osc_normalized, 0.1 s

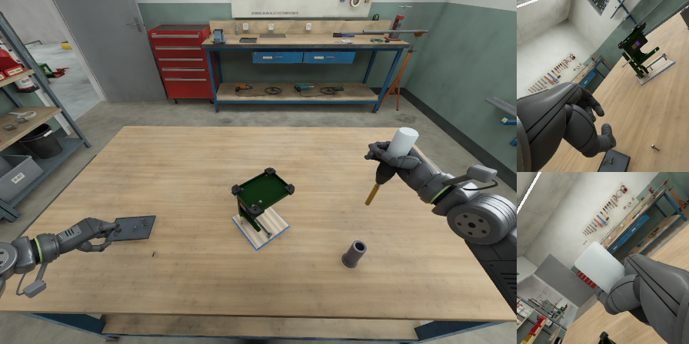R 486 -251 399, 42 91 1, 91 -42 1, 0, tips 14 42 99, 17 45 104, 4 37 100, -10 41 102, -24 74 92. L 403 386 164, 33 -27 -91, -69 58 -42, 6, tips 15 -26 91, 15 -53 92, 5 -36 62, -8 -34 55, -18 -33 50. Base. Camera 134 -5 670, 72 1 -69, 0 -100 0

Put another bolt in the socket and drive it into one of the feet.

[0.001, 0.002, 0.001, -0.002, 0.006, 0.000, 1.00, 0.000, 0.000, 0.000, 0.000, 0.000, 0.000, 0.000, 0.000, 0.000, 0.000, 0.000, 0.000, 0.000, 0.000, 0.000, 0.000, 0.003, -0.001, 0.000, 0.000, 0.000, 0.85, 0.000, 0.000, 0.000, 0.000, 0.000, 0.000, 0.000, 0.000, 0.000, 0.000, 0.000, 0.000, 0.000, 0.000, 0.000, 0.000, 0.103, 0.000]
